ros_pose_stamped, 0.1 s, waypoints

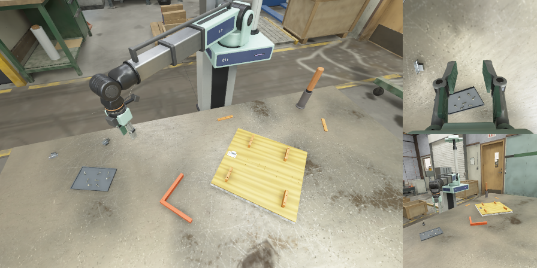R 487 -608 95, 0 0 -100, 66 75 0, 40. Base. Camera 1029 -439 670, -61 16 -77, 26 96 -1
pose: {position: {x: 0.4870, y: -0.6076, z: 0.0952}, orientation: {x: -0.355, y: -0.935, z: -0.001, w: 0.001}}
gripper: {position: 0.0402}
base: {forward: 0.0000, left: 0.0000, turn_left: 0.000}

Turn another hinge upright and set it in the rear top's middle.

pose: {position: {x: 0.4461, y: -0.7091, z: 0.0807}, orientation: {x: -0.359, y: -0.933, z: 0.000, w: 0.002}}
gripper: {position: 0.0408}
